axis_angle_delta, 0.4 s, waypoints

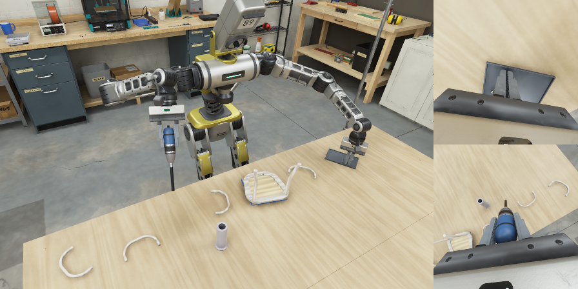R 407 -416 359, 50 -18 -84, -34 -94 0, 35. L 498 447 15, 2 -3 -100, -86 -51 0, 3. Base. Camera 1120 -635 907, -70 39 -60, 47 88 2

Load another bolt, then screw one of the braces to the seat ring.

right position: -0.3 0.3 0.7; rotation: -0.61 -0.78 -0.09 0.1; gripper: 2.5
left position: 0.0 0.0 0.5; rotation: 0.49 0.86 0.16 0.1; gripper: 0.6
base: 0.0 0.0 0.0
